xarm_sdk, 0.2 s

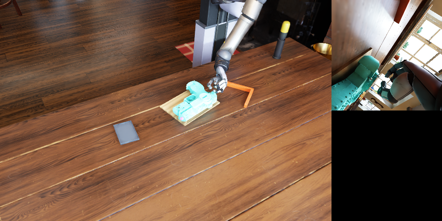R 463 -480 76, 10 -94 -34, 99 11 0, 4, tips 15 27 91, 15 52 91, 5 36 62, -8 34 55. Base. Camera 1255 -1183 884, -64 38 -67, 50 86 1
arm.set_servo_cartesian([463.0, -480.0, 76.1, -179.8, 70.2, 96.3])
arm.set_gripper_position(45)
arm.move_thumb(14.7, 27.1, 90.7)
arm.move_index(15.1, 51.7, 91.4)
arm.move_middle(5.3, 36.2, 62.3)
arm.move_ring(-8.2, 33.9, 55.5)
base.move(0.0, 0.0, 0.0)

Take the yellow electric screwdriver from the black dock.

arm.set_servo_cartesian([464.5, -484.1, 85.1, -179.9, 64.9, 95.9])
arm.set_gripper_position(44)
arm.move_thumb(14.8, 27.2, 90.7)
arm.move_index(15.1, 51.6, 91.3)
arm.move_middle(5.3, 36.3, 62.5)
arm.move_ring(-8.2, 33.9, 55.6)
base.move(-0.1, 0.1, 0.0)
